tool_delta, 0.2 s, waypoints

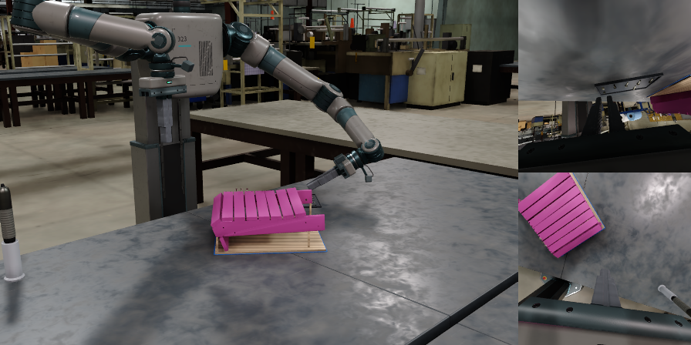R -256 270 1463, 0 100 0, -61 0 -79, 0. L 184 540 1931, -87 50 -3, 3 -2 -100, 13. Base. Camera 582, 0 24 97, 100 1 0

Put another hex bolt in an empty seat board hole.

R500500500500500500501 L508499505500501500500 B500500500
